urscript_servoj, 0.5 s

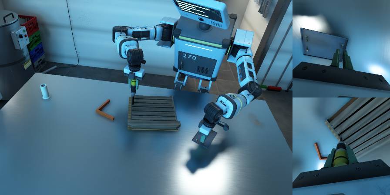R joints 122 51 -90 98 93 -93 47, 529 -287 179, 0 0 -100, 0 100 0, 32. L joints 97 21 -68 64 66 -92 -66, 627 179 38, 0 0 -100, 97 -25 0, 11. Torso joints 384. Base. Camera 1493 109 937, -74 -24 -63, -36 93 7
servoj([2.1365, 0.8907, -1.5666, 1.7178, 1.6178, -1.6233, 0.8239]) # right
rq_move(180) # right
servoj([1.6881, 0.3742, -1.1954, 1.1202, 1.1511, -1.6120, -1.1579]) # left
rq_move(230) # left
set_torso([0.384])
set_base([0.000, 0.000, 0.0000])

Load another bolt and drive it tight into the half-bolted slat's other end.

servoj([2.1277, 0.8942, -1.5689, 1.7206, 1.6125, -1.6109, 0.8231]) # right
rq_move(221) # right
servoj([1.6886, 0.3726, -1.1957, 1.1166, 1.1509, -1.6116, -1.1595]) # left
set_base([0.000, 0.000, -0.0001])
